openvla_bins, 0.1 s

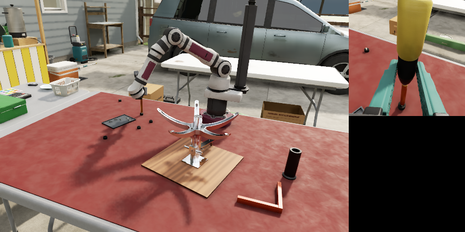R -177 -132 1332, -4 -9 100, 100 2 4, 29. Camera 557, 3 -92 -40

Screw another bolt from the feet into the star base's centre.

128 126 127 128 128 128 0
